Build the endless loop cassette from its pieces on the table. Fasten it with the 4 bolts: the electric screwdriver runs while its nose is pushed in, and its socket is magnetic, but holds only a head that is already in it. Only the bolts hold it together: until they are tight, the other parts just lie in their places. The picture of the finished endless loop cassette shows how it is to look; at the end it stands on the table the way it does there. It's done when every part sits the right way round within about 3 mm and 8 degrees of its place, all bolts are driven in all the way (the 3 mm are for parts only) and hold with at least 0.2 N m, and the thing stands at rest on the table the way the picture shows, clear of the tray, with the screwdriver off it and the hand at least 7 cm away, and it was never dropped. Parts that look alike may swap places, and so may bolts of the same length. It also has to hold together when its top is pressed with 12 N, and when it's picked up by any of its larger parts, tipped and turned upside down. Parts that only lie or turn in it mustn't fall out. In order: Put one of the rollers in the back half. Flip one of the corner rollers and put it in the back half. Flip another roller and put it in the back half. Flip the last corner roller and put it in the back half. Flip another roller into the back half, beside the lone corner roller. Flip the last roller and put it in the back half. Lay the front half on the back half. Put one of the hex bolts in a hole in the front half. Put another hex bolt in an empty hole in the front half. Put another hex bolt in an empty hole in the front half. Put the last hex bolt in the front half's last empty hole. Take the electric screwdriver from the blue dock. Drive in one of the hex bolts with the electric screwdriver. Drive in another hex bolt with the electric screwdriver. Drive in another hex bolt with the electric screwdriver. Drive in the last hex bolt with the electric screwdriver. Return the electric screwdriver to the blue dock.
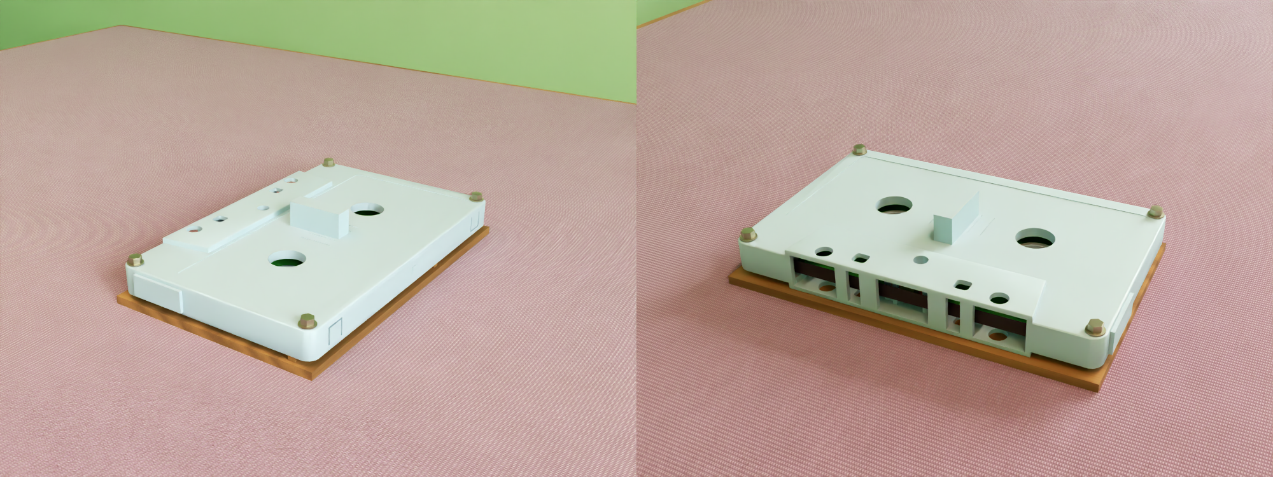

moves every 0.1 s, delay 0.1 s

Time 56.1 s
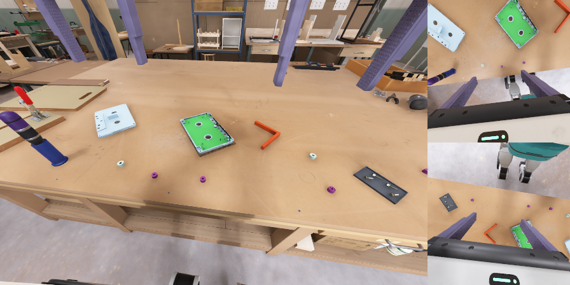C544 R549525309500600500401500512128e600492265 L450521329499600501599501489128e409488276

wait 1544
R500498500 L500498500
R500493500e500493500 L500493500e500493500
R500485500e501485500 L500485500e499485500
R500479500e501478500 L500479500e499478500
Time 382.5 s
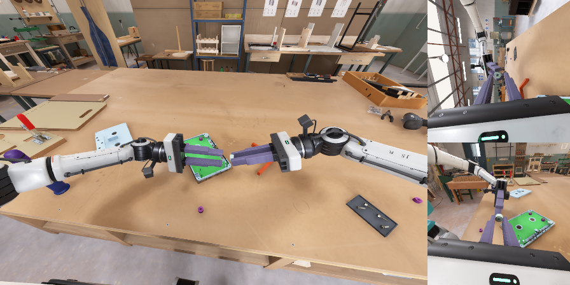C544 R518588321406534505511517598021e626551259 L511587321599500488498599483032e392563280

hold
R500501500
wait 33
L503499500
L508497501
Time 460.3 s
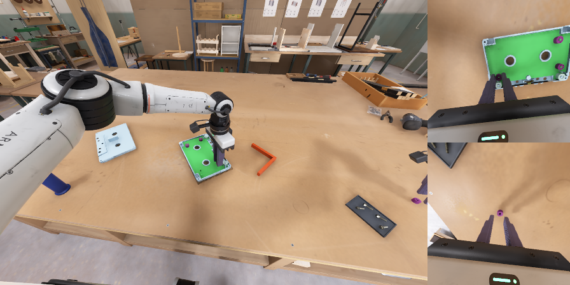C544 R689621307532594487537500593029e633546249 L508620343500600500453500588018e446531306

L500505500
L499506500
L499505499
L500505499
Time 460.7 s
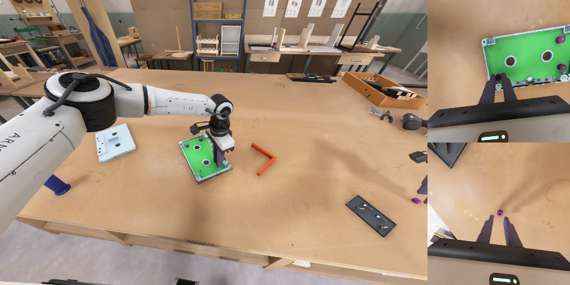C544 R689621307532594487537500593029e633546249 L508622343500600500453500588018e446532306

L500505500
L500505500
L500503501
L499501501
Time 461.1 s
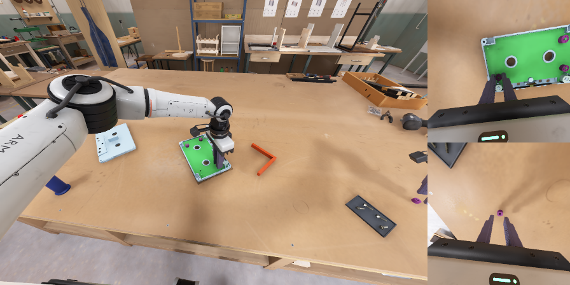C544 R689621307532594487537500593029e633546249 L508624343500600500453500588018e447533306

L498500500
L499500499
L500500498
L501500499
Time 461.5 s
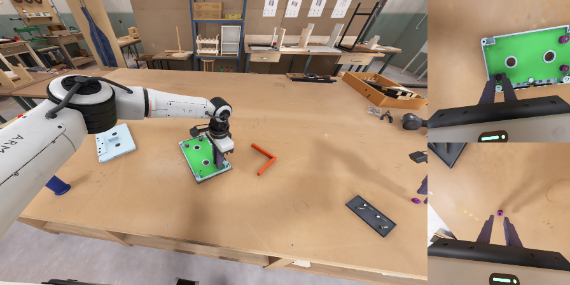C544 R689621307532594487537500593029e633546249 L508624343500600500453500588018e446533306

L502501499
L501501500
L500501500500500500515
L499500500500500500505
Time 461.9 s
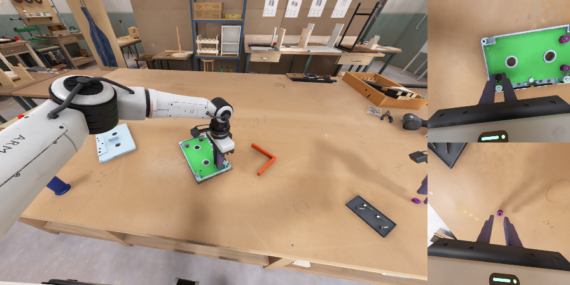C544 R689621307532594487537500593029e633546249 L508624343499600500453500588018e447533306

hold
hold
hold
hold
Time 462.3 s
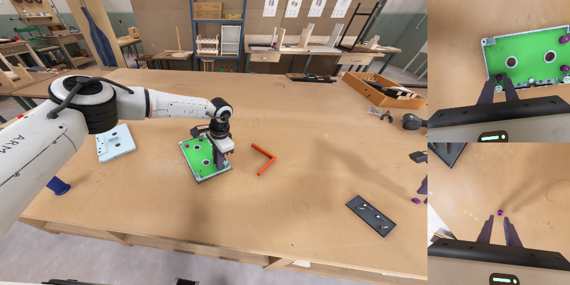C544 R689621307532594487537500593029e633546249 L508624343499600500453500588023e447533306

hold
L500498500
L500496500
L500495500
L500495500
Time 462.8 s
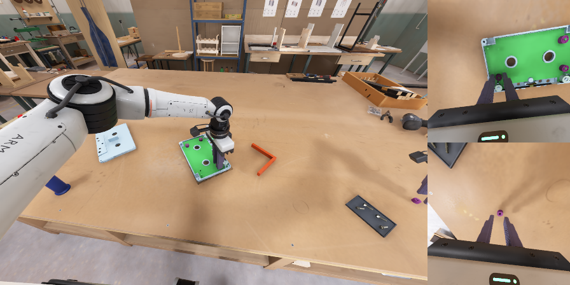C544 R689621307532594487537500593029e633546249 L508623343499600500453500588023e446533306

hold
hold
L500500500
hold
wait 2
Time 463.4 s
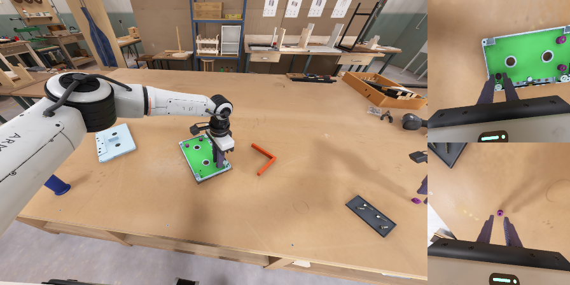C544 R689621307532594487537500593029e633546249 L508622343499600500453500588023e446532306

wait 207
R501506501
R502513502
R502515502
R501513501
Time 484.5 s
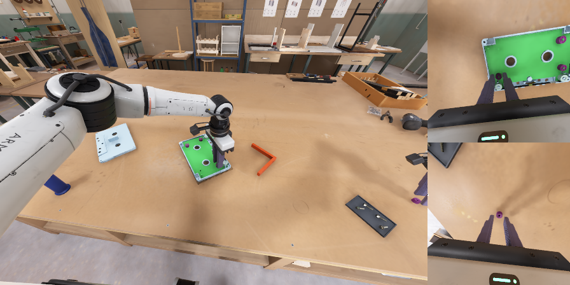C544 R689625307532594487537500593029e632548251 L508622343499600500453500588023e446532306

R500509500
R500503500
hold
R500499500500500500484
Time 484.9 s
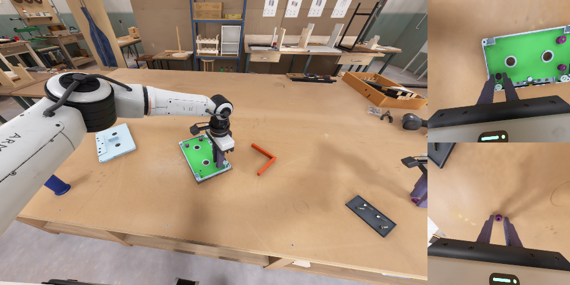C544 R689627307532594487537500593029e631549252 L508622343499600500453500588023e446532306

R500500500
hold
hold
R500500500
R500496500
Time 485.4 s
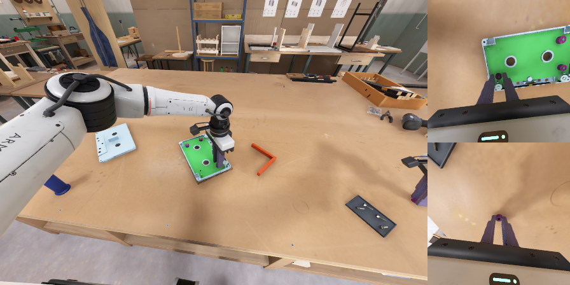C544 R689627307532594487537500593018e631549252 L508622343499600500453500588023e446532306

R500491500
R500489500
R500491500
R500495500
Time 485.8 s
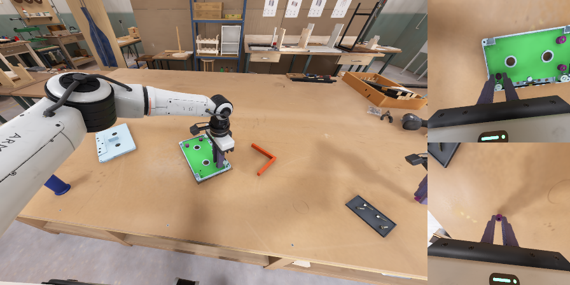C544 R689624307532594487537500593018e632548251 L508622343499600500453500588023e446532306

hold
hold
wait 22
R500497500 L500497500499500499500
R498491500501500501500 L500491499498499498500
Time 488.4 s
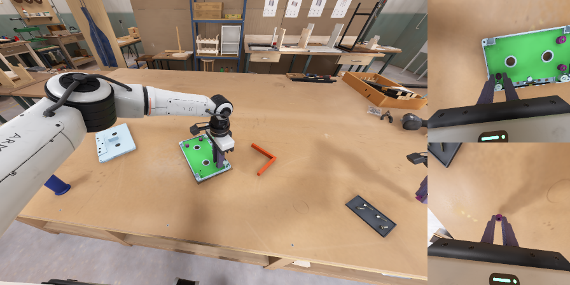C544 R689623307532594487537500593018e632547251 L508621343500600499453501588023e446532306

R493484501502499503500 L500485497496497496500
R480478502503498507500 L501483495494495492500
R465476504505496510500 L500483493491493489504
R454480505507496512500 L500486491490491488500
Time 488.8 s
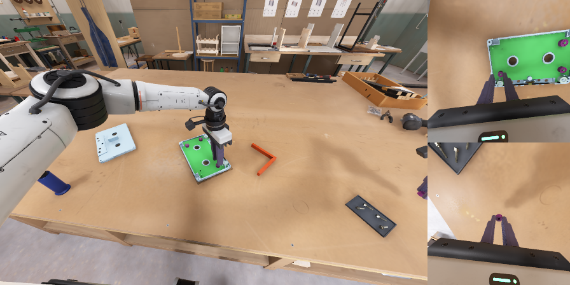C544 R683615308526596491535499594018e634544247 L508615341509599493449511585023e442531306

R449486505507496514500 L500488491490491488500
R447489505506496514500 L500490492490492489497
R447488506506496514500 L500492493491494490500
R446488506507496514500 L499494494494495492500
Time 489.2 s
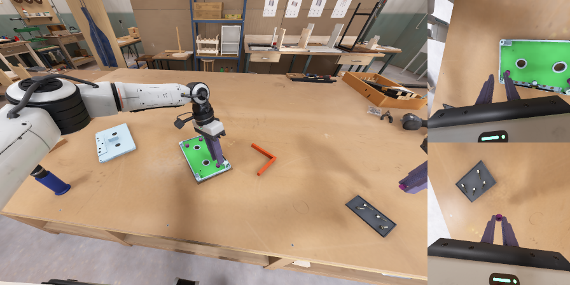C544 R661609310508600503529495595018e639542236 L508610337527594481442532575027e432533305

R447488506507496515500 L499495495495496494500
R447489506506496515500 L500496496495496495500
R447489506506496514500e502496492 L500496496495496494500
R446488504505496514500 L500494494493494492500
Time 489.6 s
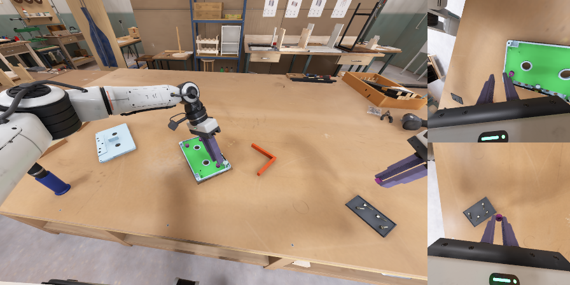C544 R638603313487598512525491597018e640542230 L508608335538589476441543568024e426536304

R444488503505496515500 L499492493491493490500
R445491505504497515500 L499492493490492489504
R446492507503497514500 L500491493490492488500
R446491507502497514500 L500490493490492487500
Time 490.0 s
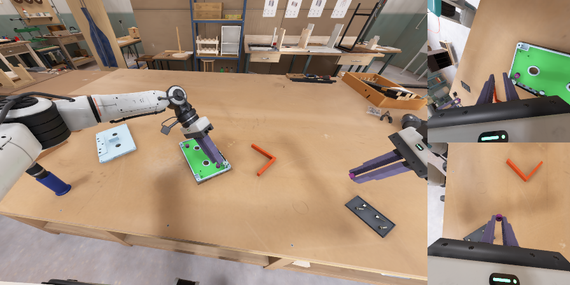C544 R611599315464592517521490597018e640542228 L508605332556577469443563553024e416542301

R446492505502498515500 L499490493490491487500
R446492505501498515500 L499491492489491488505
R446492505500498515500e498502510 L499491492489492488500
R447493505500498515500 L499491493490492488497
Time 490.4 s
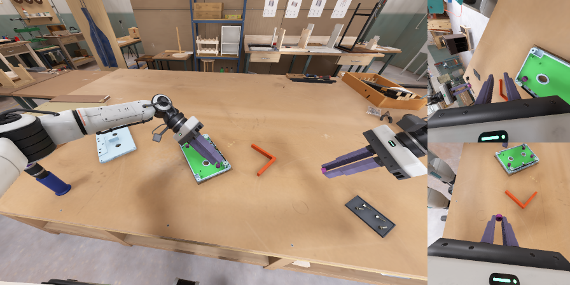C544 R590596316447583517520493598018e640544230 L508601329572562467449578537029e409547298

R447493503499499515500 L498490493490492488500
R447495501498499514500 L498491494491492489500
R447497502498499514500 L499493495492494491500
R447498502497499515500 L499495497494495493500
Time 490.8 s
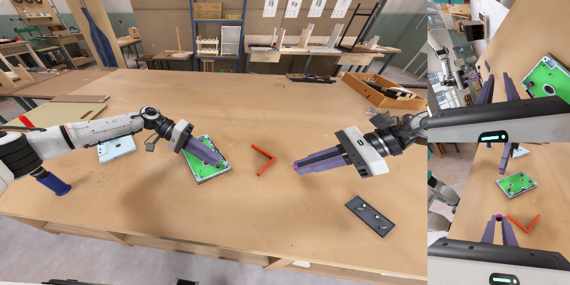C544 R564593317428568513519501598018e638547237 L507597326585542470462591518026e401554291

R447497502496499515500e493511519 L499496498495496494500
R448495504497499515500 L499495498496496494500e493505494
R449494505497499515500 L499495497495496493505
R449494504497499514500 L499493496493494491500
